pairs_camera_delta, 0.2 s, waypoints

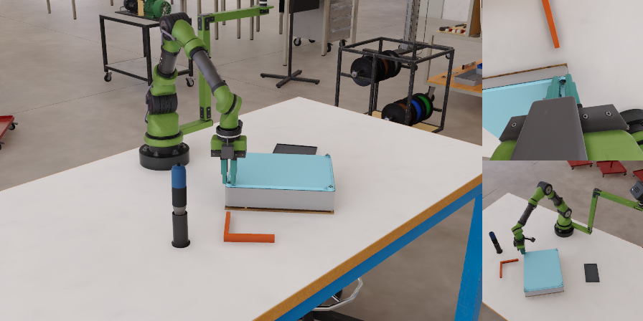R -34 50 1691, 0 92 39, -100 -3 7, 13. Camera 803, 0 -92 -39

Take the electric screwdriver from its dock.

position x=+1 y=-9 z=-4
